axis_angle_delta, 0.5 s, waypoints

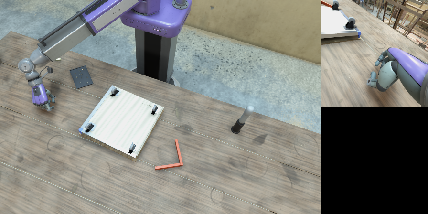R 661 -254 34, -14 27 -95, 88 47 0, 7, tips 18 29 104, 18 66 105, 7 36 86, -9 32 78, -18 33 70. Base. Camera 1111 439 1107, -51 -14 -85, -35 94 5

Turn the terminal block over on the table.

position: 0.0 0.1 0.0; gripper: 0.7; thumb: 0.0 0.0 0.1; index: 0.0 0.0 0.0; middle: 0.0 0.0 0.0; ring: 0.0 0.0 0.0; little: 0.0 0.0 0.0
base: -2.9 -2.5 0.0
